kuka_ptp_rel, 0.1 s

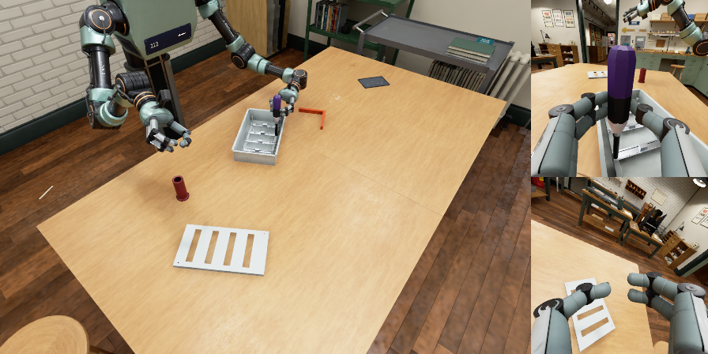R joints 30 29 106 16 -67 74, 701 -400 364, 92 -14 -36, 6 -87 49, 20, tips 0 -19 129, 12 18 131, -12 18 131. L joints 22 17 65 99 -84 -1, 580 152 140, 23 -97 -11, -97 -23 1, 24, tips 0 20 146, 12 -21 146, -12 -21 146. Torso joints 689. Base. Camera 1263 -704 877, -46 52 -72, 76 65 -1

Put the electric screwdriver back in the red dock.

R: PTP_REL {A1 -0.04, A2 0.05, A3 0.08, A4 0.02, A5 -0.02, A6 0.05}
L: PTP_REL {A1 -0.09, A2 -0.01, A3 0.38, A4 -0.02, A5 0.07, A6 0.27}
L: GRIP(9.5)
